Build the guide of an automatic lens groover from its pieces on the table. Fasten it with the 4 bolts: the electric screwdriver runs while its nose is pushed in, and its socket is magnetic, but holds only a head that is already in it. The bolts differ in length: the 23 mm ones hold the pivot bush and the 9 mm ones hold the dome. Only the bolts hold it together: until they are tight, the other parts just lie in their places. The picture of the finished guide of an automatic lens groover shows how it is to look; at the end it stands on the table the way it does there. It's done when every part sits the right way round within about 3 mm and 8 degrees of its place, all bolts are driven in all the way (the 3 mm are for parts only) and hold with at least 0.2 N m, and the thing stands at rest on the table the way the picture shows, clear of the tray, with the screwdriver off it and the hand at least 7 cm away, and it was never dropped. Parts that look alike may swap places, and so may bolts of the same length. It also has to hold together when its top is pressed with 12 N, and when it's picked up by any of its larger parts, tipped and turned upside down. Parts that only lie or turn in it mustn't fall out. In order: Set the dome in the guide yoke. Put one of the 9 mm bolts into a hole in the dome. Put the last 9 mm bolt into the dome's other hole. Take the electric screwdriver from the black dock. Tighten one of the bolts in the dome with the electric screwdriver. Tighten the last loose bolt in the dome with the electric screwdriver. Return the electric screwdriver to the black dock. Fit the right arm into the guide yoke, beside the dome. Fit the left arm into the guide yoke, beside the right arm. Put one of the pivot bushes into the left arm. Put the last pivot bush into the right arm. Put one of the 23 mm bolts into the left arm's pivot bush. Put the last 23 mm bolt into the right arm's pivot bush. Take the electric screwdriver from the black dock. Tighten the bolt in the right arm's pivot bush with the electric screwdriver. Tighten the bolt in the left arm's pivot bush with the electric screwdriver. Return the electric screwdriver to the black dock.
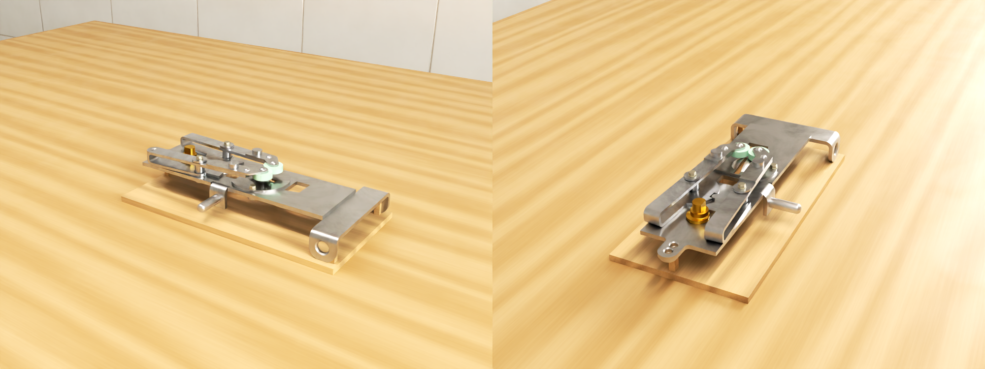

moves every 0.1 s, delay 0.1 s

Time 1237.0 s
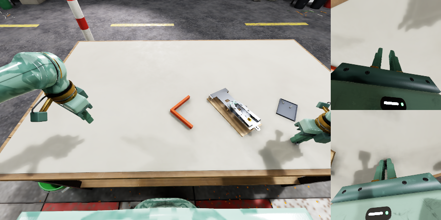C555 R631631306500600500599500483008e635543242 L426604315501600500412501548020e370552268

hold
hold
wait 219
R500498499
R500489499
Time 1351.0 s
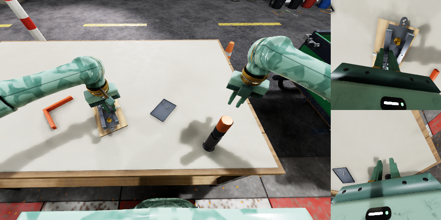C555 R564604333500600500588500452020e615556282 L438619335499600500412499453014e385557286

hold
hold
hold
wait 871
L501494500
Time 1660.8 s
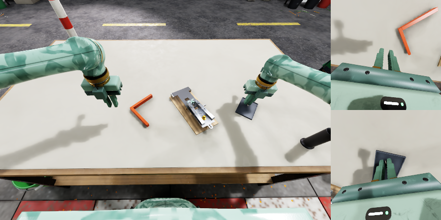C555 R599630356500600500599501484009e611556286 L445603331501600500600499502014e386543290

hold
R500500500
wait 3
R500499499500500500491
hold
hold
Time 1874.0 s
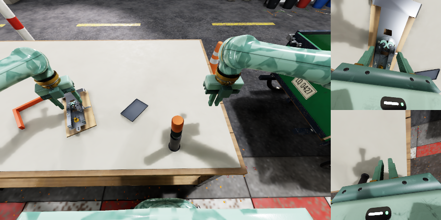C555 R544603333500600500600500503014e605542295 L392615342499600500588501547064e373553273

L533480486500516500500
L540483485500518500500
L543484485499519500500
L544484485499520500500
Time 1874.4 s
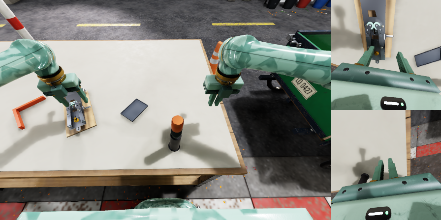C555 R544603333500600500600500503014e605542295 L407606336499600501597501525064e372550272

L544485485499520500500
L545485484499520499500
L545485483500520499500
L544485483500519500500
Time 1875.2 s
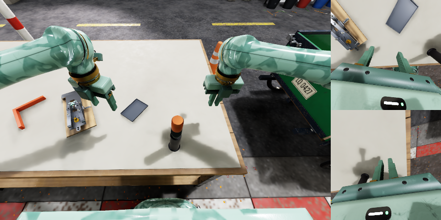C555 R544603333500600500600500503014e605542295 L447593322500600500593501464064e384546288

L543483484500520500500
L540483483500519500496
L540483483500519499500
L542483485499519499500e534492520
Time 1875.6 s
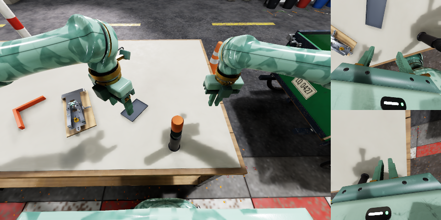C555 R544603333500600500600500503014e605542295 L465586315500600501579501439063e396541297

L544485485499519500500
L544487485500519500500
L544487483500519499500
L545484482500519499500e543493513
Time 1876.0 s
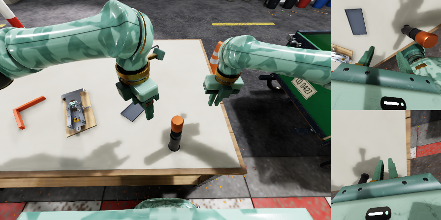C555 R544604333500600500600500503014e605542295 L485580309500600500558500419063e413537305

L544483482500519499500
L543483482500519499500
L535490485500516499500
L525499489500512500500e527505502
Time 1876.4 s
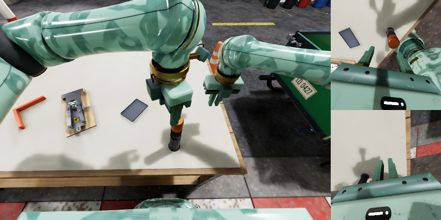C555 R544604333500600500600500503014e604542295 L502574301500600500534500406063e431533309

L513504494500507500500
L505505497
L501503499500500499500
hold
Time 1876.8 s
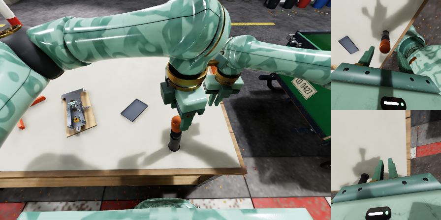C555 R544604333500600500600500503014e605542295 L506575300500600500528500404063e436535309

hold
hold
hold
hold
hold
hold
L500500499
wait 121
L500502500500500500495
L499511501
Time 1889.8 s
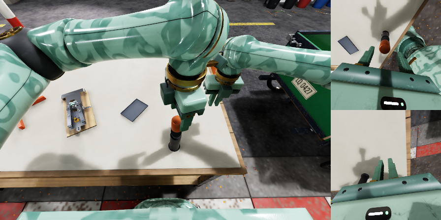C555 R544604333500600500600500503014e605542295 L506576300501600500528500404063e435536309

L499520501
L499523500
L500523500
L500524499e499525498
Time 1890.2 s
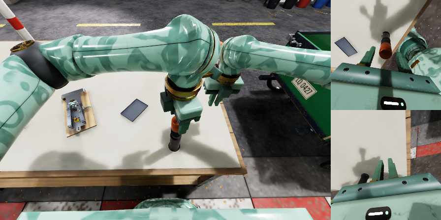C555 R544604333500600500600500503014e605542295 L506585301500600500528499404058e435544309

L499525499
L499525500
L499521500
L499513499
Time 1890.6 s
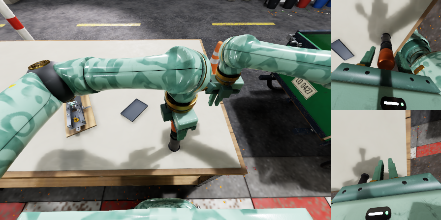C555 R544603333500600500600500503014e605542294 L505595301500600500528499404058e434553307

hold
L500501500
L500500500500500500460
L500499500500500500460
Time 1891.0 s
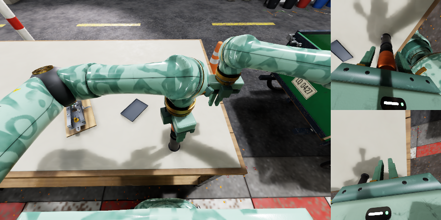C555 R544603333500600500600500503014e605542295 L505597301500600500528499404058e434554307

L500499499500500500460
L500499500500500500490
L500499500500500500490
L500499500501500500490
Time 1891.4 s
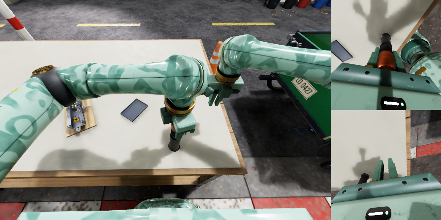C555 R544603333500600500600500503014e605542295 L505597300500600499528499404036e434554307

hold
hold
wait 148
L500496500
L500492501
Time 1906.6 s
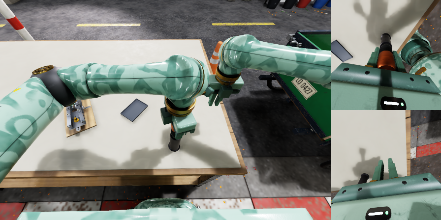C555 R544603333500600500600500503014e605542295 L505596300500600499528499404036e434554307

L500486500
L500480499
L500474499e501482503
L500470499
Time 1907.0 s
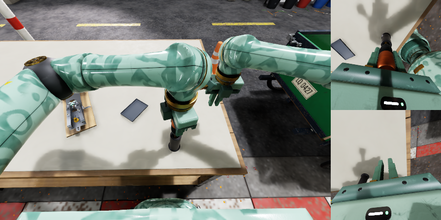C555 R544603333500600500600500503014e605542294 L505589301501600500528500404036e434547308

L500470499
L500470499
L500471499
L499472500
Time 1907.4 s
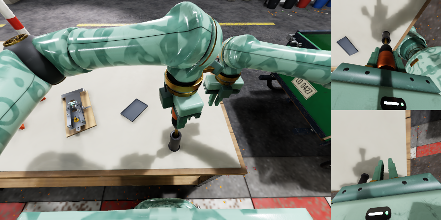C555 R544603333500600500600500503014e605542295 L505576300500600500528500404036e435536309

L496474501e496482499
L489478503500497500500
L475486508500491500500
L462493513500486500500
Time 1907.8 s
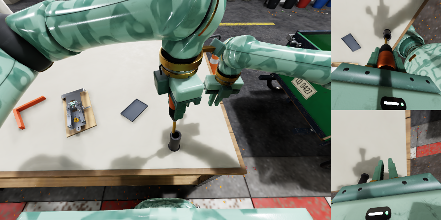C555 R544604333500600500600500503014e605542295 L502568302501600500531500405036e432531309

L454496516500483500500
L452497516500483500500e454499489
L453501516500484501500
L453504517499483501500
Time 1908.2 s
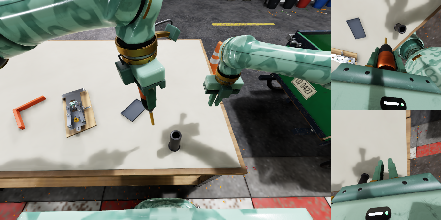C555 R544604333500600500600500503014e605542295 L480568309501600500556499417036e409529304

L452503518500483501500
L451502517500483501500e461505480
L452502516500483501500
L453502516500483501500
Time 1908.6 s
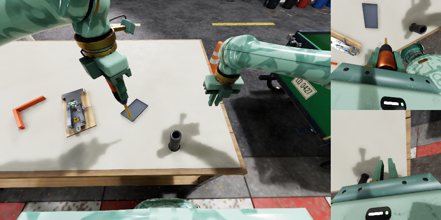C555 R544603333500600500600500503014e605542294 L460569317501600500575499434036e392530295

L454500516500484501500
L453499515501484500500
L453500516501483500500
L453502516500483501500
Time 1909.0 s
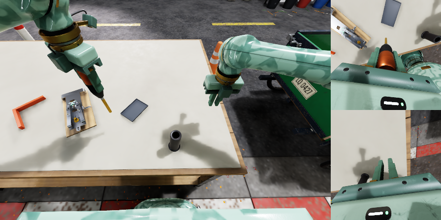C555 R544603333500600500600500503014e605542295 L440570324501600500589499454036e380531285

L453504516500483501500e483507481
L453505515500483501500
L453505515500484501500
L454505517500484501500
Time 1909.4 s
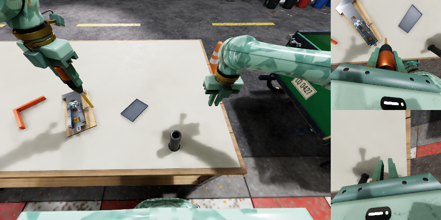C555 R544604333500600500600500503014e605543295 L419573331500600499597500477036e374534277

L458504516501484500500
L465506513501485501500
L478512507501492501500
L489516502
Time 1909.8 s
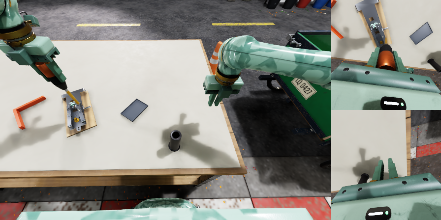C555 R544604333500600500600500503014e605543295 L405575336500600500600500496036e372535274

L496511500500500500500
L499503500
hold
hold
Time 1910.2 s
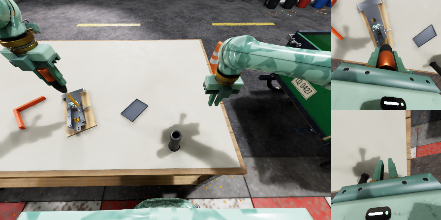C555 R544604333500600500600500503014e605543295 L403580337500600500600500497036e371538273

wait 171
L500502497
L499506493
L498506492
L498503495
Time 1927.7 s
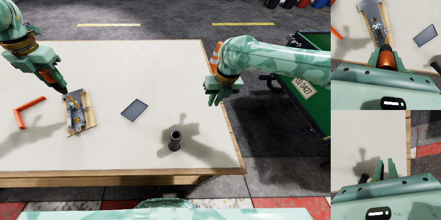C555 R544604333500600500600500503014e605543295 L403582335500600500600500497036e370539271

hold
hold
hold
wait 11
L501500499
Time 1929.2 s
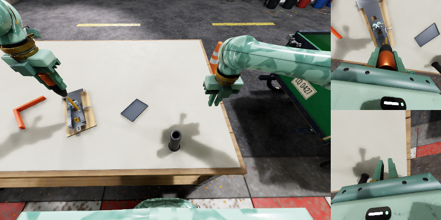C555 R544604333500600500600500503014e605543295 L402583335500600500600500497036e370539271

L501503499
L500504499
L500504500
L500504500
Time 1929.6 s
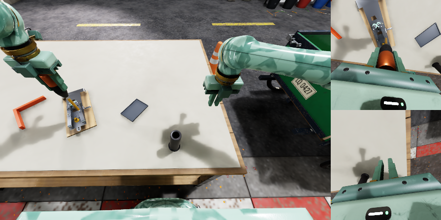C555 R544604333500600500600500503014e605543295 L402584335499600500600501497036e370539271

L500504499
hold
L501503499
L500504499
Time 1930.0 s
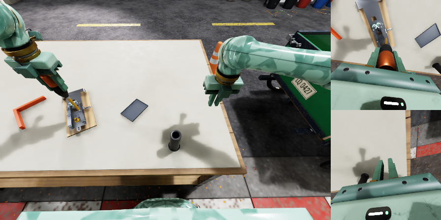C555 R544604333500600500600500503014e605543295 L403585335499600501600501497036e369540271

L500503499
L500503499
L500504499
hold
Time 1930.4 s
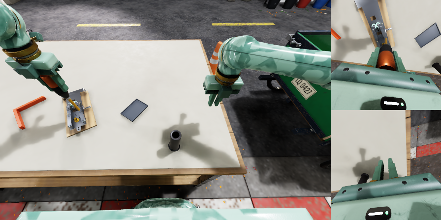C555 R544604333500600500600500503014e605543295 L403585335500600500600500497036e369540271

hold
hold
L500504500
hold
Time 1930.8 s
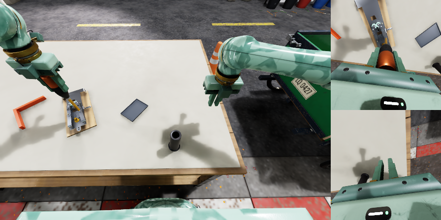C555 R544604333500600500600500503014e605543295 L403585335500600500600500497036e369540271

hold
hold
L500504499
hold
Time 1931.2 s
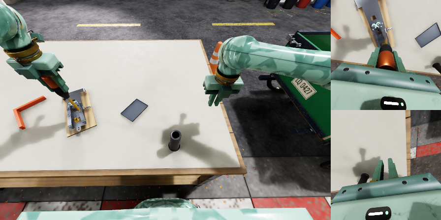C555 R544604333500600500600500503014e605543295 L403586335499600500600501497036e370540271

hold
hold
hold
L500504500
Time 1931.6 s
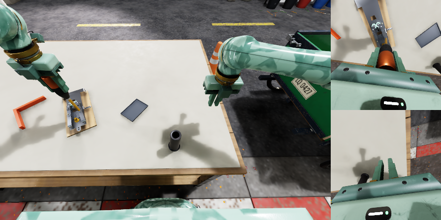C555 R544604333500600500600500503014e605543295 L403586335499600500600501497036e369540271

hold
hold
hold
L500504500
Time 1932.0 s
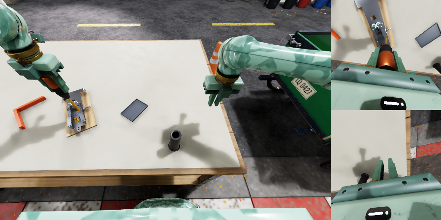C555 R544604333500600500600500503014e605543295 L403586335499600500600501497036e369540271

hold
hold
hold
hold
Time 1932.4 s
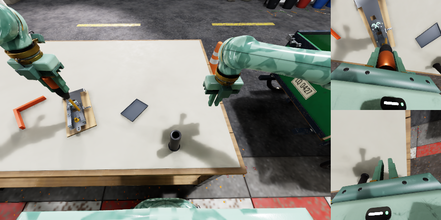C555 R544604333500600500600500503014e605543295 L403586335499600500600501497036e370540271

L500504499
hold
hold
hold
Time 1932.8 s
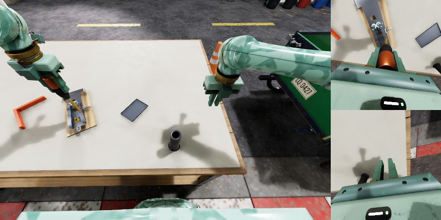C555 R544604333500600500600500503014e605543295 L403586335499600500600501497036e369540271

L500504500
hold
hold
hold
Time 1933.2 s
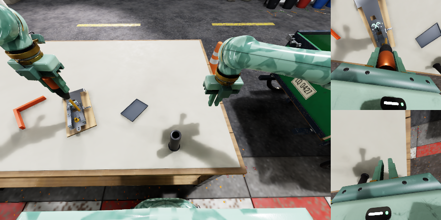C555 R544604333500600500600500503014e605543295 L403586335499600500600501497036e369540271

L500504500
hold
hold
L500504499
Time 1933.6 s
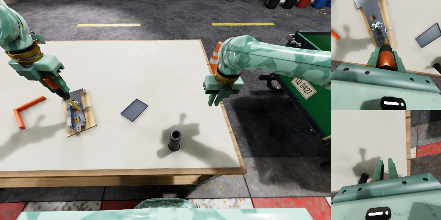C555 R544604333500600500600500503014e605543295 L403586335499600500600501497036e370541271

hold
hold
L500504500
hold
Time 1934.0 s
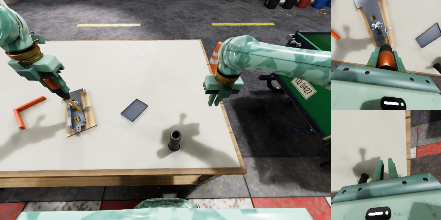C555 R544604333500600500600500503014e605543295 L403587335499600500600501497036e369541271

hold
L500504500
hold
hold
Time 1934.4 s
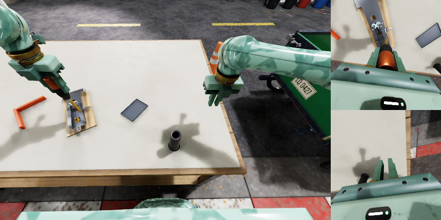C555 R544604333500600500600500503014e605543295 L403587335499600500600501497036e369541271

L500504499
hold
hold
L500504500
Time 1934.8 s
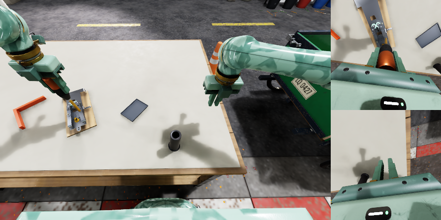C555 R544604333500600500600500503014e605543295 L403587335499600500600501497036e369541271

hold
hold
L500505499
hold
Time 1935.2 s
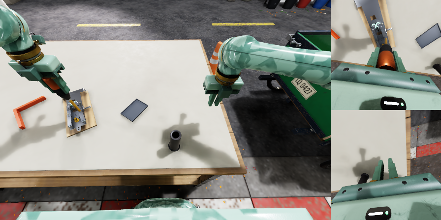C555 R544604333500600500600500503014e605543295 L402587335499600500600501497036e369541271

hold
L500504500
hold
hold
hold
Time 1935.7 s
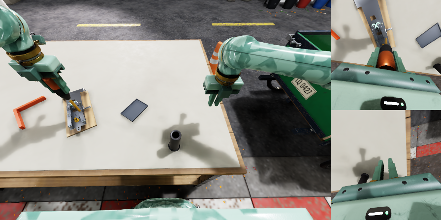C555 R544604333500600500600500503014e605543295 L402587335499600500600501497036e369541271

hold
hold
hold
hold
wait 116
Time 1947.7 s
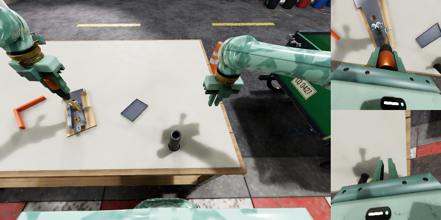C555 R544604333500600500600500503014e605543295 L402587335499600500600501497036e369541271

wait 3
L500503499
L500500499
L500497499
L500493499
L500489499
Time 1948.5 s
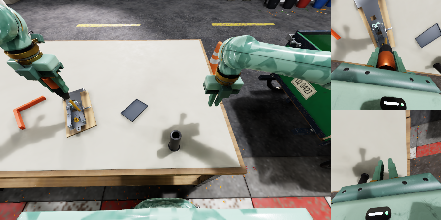C555 R544604333500600500600500503014e605543295 L403586334499600500600501497036e369540271

L500483499
L495486496
L486491492
L480496488
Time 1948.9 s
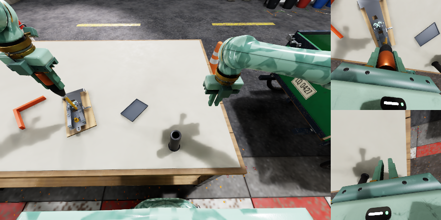C555 R544604333500600500600500503014e605542294 L400581333500600500600500497036e368538269

L479499487
L484503490500500501500
L492506495
L497505498
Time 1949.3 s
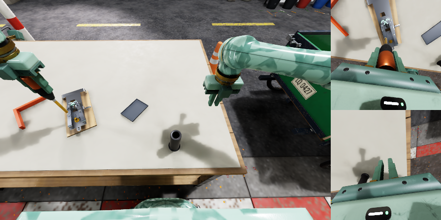C555 R544604333500600500600500503014e605543295 L393582329499600500600501497036e366538264

hold
hold
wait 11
L500500499
L500502499
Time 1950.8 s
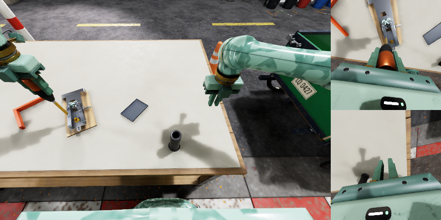C555 R544604333500600500600500503014e605543295 L393583329499600500600501497036e365539263

L500504499
L501504499
L501504500
L500505499
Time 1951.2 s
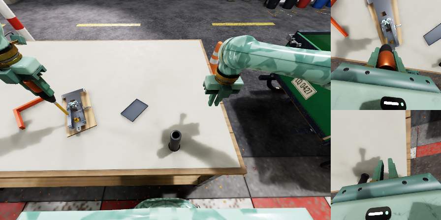C555 R544604333500600500600500503014e605543295 L393584329499600500600501497036e365539263

hold
hold
hold
L500503500
